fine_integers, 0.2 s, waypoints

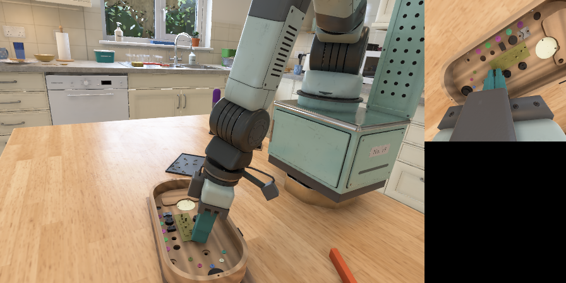R 415 69 41, 20 -11 -97, -49 -87 0, 5. Camera 606 414 370, -47 -81 -35, -87 48 7
41498,6866,4142,29649,-7815,3434,547

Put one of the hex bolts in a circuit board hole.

41517,6897,4234,29648,-7813,3424,1146
